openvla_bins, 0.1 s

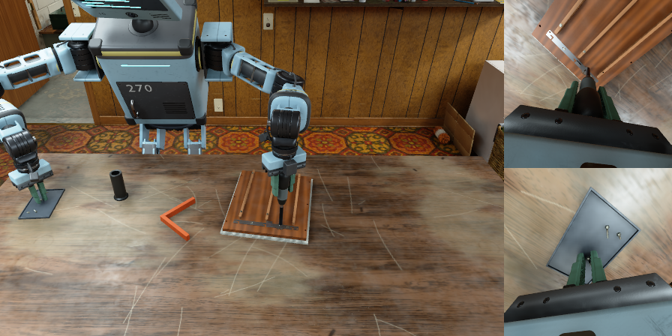R -701 100 1297, 0 83 56, -63 44 -64, 12. L 86 60 1104, 1 82 57, 91 -24 33, 36. Base. Camera 1587, 0 -83 -56

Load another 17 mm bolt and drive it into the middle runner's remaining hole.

126 127 129 128 128 128 28 128 127 128 128 128 128 0 128 128 128
